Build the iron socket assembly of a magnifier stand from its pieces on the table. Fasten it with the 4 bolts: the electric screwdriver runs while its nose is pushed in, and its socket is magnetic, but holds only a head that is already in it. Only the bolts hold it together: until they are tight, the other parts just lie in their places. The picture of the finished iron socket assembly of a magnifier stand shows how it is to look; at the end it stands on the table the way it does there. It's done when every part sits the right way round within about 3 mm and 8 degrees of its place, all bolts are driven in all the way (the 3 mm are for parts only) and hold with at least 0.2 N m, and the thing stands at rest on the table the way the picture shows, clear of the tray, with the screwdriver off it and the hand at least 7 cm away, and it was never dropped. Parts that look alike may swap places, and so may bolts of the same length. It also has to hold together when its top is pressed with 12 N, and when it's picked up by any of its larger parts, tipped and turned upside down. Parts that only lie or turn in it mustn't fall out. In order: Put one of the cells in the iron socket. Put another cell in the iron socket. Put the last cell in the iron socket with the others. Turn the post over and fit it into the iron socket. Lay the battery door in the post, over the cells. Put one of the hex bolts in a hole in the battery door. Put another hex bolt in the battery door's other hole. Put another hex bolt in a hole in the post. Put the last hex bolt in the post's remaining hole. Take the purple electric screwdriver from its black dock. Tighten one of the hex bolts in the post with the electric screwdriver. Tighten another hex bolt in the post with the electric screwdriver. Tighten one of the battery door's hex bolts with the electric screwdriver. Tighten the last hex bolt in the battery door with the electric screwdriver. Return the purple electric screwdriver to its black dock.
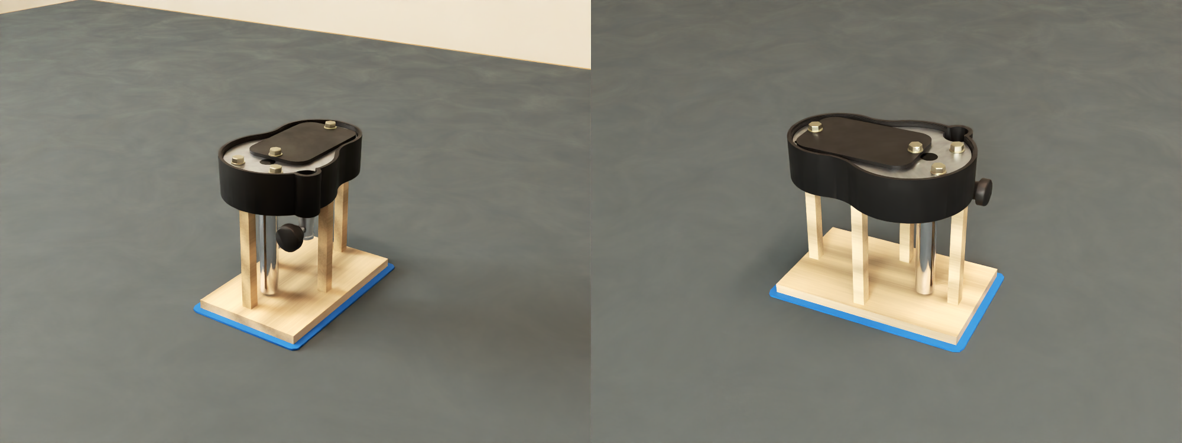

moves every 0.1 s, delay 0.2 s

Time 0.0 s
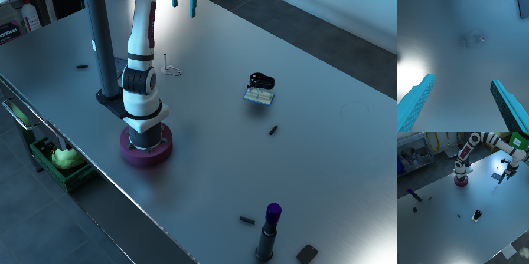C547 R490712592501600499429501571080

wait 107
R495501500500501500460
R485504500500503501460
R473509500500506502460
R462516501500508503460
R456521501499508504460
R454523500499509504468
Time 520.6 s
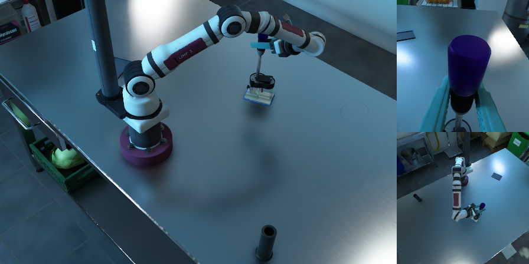C547 R552723562442547567576501565029

R498502499
R498502498
R499501498
R499501498
R500502497
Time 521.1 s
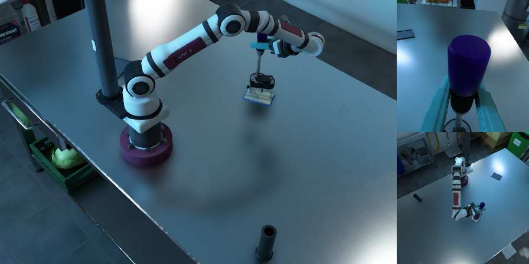C547 R552723562443547568576499565029

hold
R501502498
R502502498
hold
R502503499
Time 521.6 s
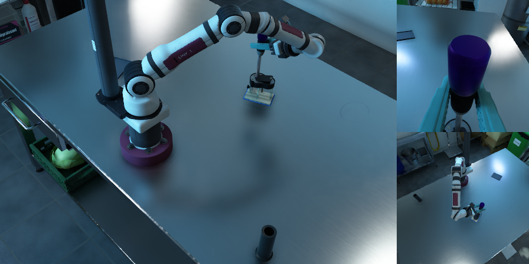C547 R552723561443546568576499565029

R502503500
R502502500
R501502500
R501502501
R501502501
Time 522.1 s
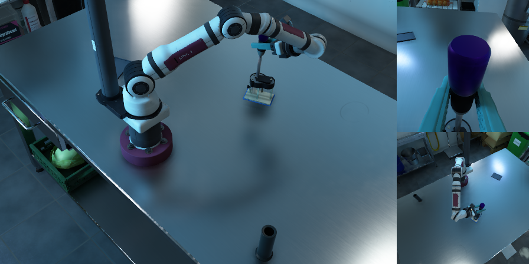C547 R553723562442545568576501565029

R500502500
R499502499
R499502499
hold
hold
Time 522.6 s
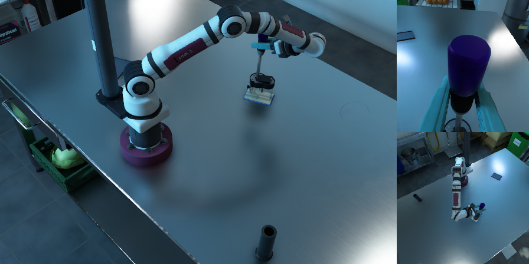C547 R552723562443546567576500565029

R500502499
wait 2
R500504499
R500505499
hold
R500504500
R500505500
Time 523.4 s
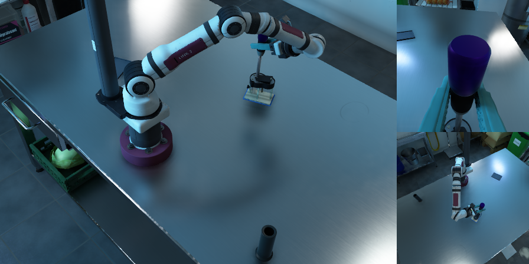C547 R552724562443546568576500565029

hold
R500505499
hold
hold
hold
R500506499
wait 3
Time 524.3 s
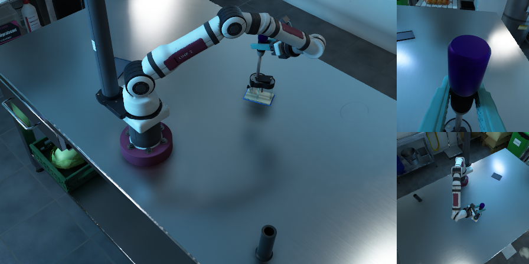C547 R553724562442546568576500565029

R499505500
hold
R500506500
R500506499
hold
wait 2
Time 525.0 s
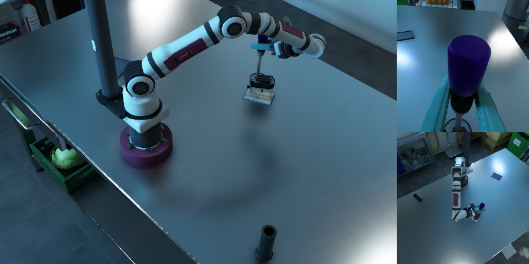C547 R553724562442546568576500565029

R499505500
hold
hold
R500506499
hold
hold
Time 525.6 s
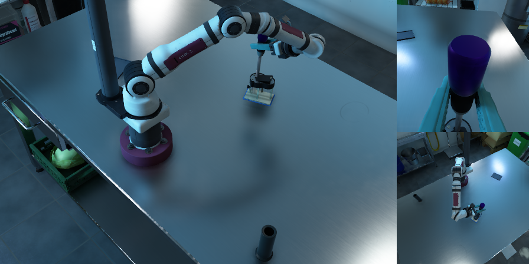C547 R552724562443546568576500565029

hold
R500505500
hold
R500505499
R500506499
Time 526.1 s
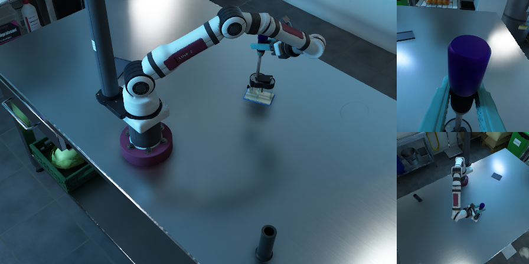C547 R552724562442546568576500565029

hold
hold
hold
hold
hold
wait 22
